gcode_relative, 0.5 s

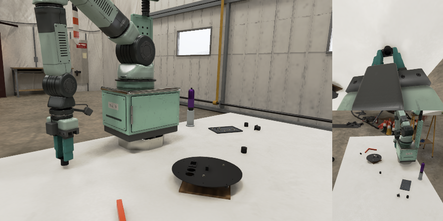R 49 -335 802, -1 0 -100, -96 -28 1, 30. Camera 806 -572 1091, -74 65 -19, 66 75 2

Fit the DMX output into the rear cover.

G91 G1 X83.2 Y10.6 Z32.0 A-0.1 B0.0 C3.7 S1.0
